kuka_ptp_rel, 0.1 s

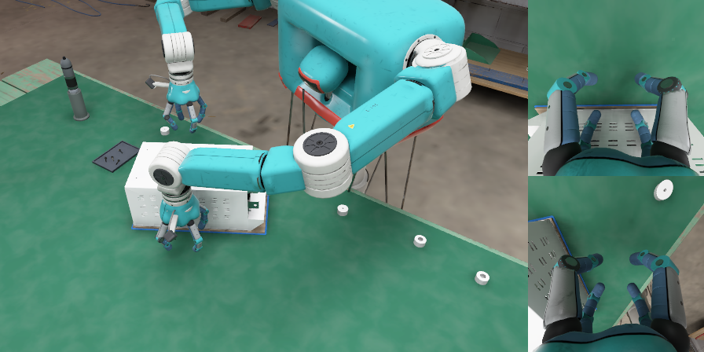R joints 65 57 -65 119 -101 88 73, 397 -208 108, 2 2 -100, -100 -1 -2, 53, tips 0 -33 123, 34 0 123, 0 34 123, -34 0 123. L joints 77 26 -76 61 -94 78 59, 551 106 49, -3 -5 -100, 98 17 -4, 71, tips 0 42 123, 41 0 123, 0 -43 123, -42 0 123. Torso joints 410. Base. Camera 774 807 848, -39 -64 -66, -85 52 0

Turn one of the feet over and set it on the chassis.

R: PTP_REL {A1 -1.40, A2 1.99, A3 0.14, A4 -0.58, A5 -0.33, A6 -1.05, A7 -0.86}
R: GRIP(38.7)
R: SET_thumb({thumb_x 0.0, thumb_y 3.7, thumb_z -1.0})
R: SET_index({index_x -5.9, index_y 0.0, index_z -1.0})
R: SET_middle({middle_x 0.0, middle_y -5.9, middle_z -1.0})
R: SET_ring({ring_x 5.9, ring_y 0.0, ring_z -1.0})
